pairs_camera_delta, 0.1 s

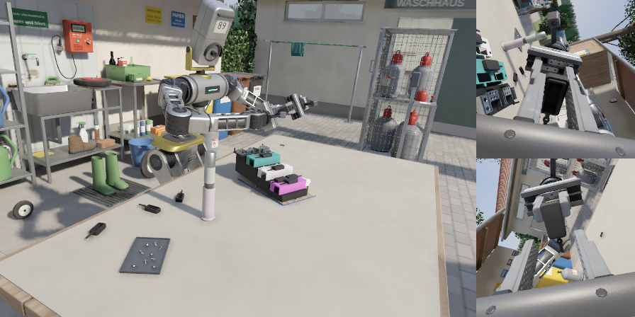R 164 -194 1388, 50 -25 83, 38 92 5, 45. L 212 -215 1420, -50 26 -83, -38 -92 -6, 25. Base. Camera 526, 7 -94 -32

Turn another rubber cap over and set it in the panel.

R: position x=+13 y=-5 z=+17 rotation rx=-0.2 ry=+0.4 rz=+0.2 | L: position x=+0 y=+0 z=+0 grip=-25 | base forward=+0 left=+0 turn_left=+0.0
